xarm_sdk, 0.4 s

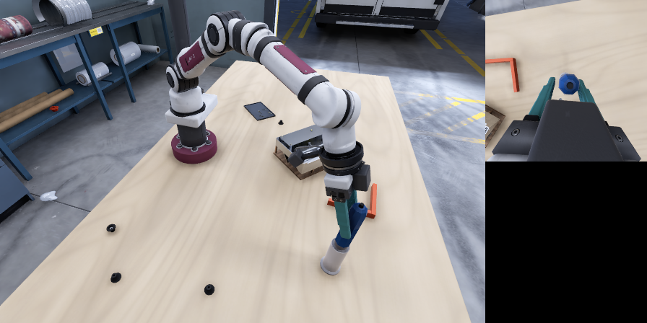R 517 -315 178, 34 -10 -94, -27 -96 1, 44. Camera 400 -648 591, -23 71 -66, 95 30 0
arm.set_servo_cartesian([517.4, -314.8, 178.2, 179.7, -20.8, -15.6])
arm.set_gripper_position(468)

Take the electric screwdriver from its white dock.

arm.set_servo_cartesian([523.9, -316.9, 163.1, 179.6, -21.0, -15.6])
